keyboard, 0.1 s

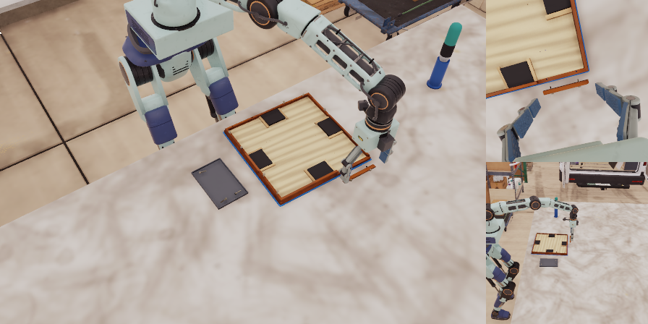R 320 1062 834, 0 100 0, 86 0 51, 124. Base. Camera 1099, -1 78 63, 100 1 0

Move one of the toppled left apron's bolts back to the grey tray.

> r1
